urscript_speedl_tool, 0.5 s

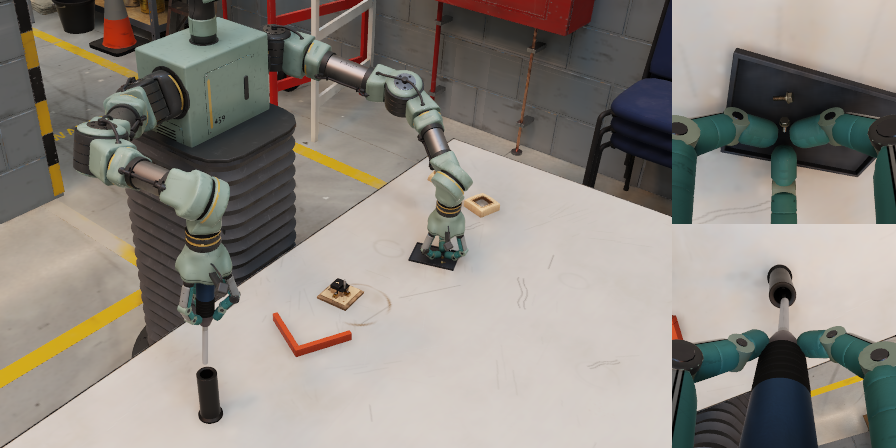R -217 945 1112, -5 100 -2, -100 -5 6, 24, tips 0 -21 145, 16 10 144, -18 10 145. L 284 1201 1643, 1 99 14, -90 7 -44, 11, tips 0 13 132, 12 -7 133, -12 -7 133. Base. Camera 1204, 1 56 83, 100 -2 0

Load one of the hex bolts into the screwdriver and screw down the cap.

speedl(in_tool([0.000, 0.000, 0.000, 0.00, 0.00, 0.00]), a=5) # right
rq_move(238) # right
set_thumb([0.000, 0.000, 0.000]) # right
set_index([0.000, 0.000, 0.000]) # right
set_middle([0.000, 0.000, 0.000]) # right
speedl(in_tool([0.001, 0.001, 0.002, 0.00, 0.00, 0.00]), a=5) # left
rq_move(255) # left
set_thumb([0.000, -0.015, 0.002]) # left
set_index([-0.015, 0.008, 0.001]) # left
set_middle([0.016, 0.009, 0.000]) # left
set_base([0.000, 0.000, 0.000])
